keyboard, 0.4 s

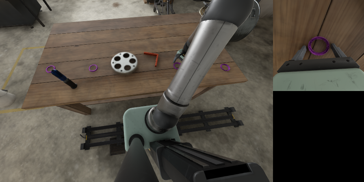R 357 618 513, 0 100 0, -57 0 82, 89. Base. Camera 633, 0 91 40, 100 0 0

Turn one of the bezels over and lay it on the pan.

> d1 f4 s1 x1
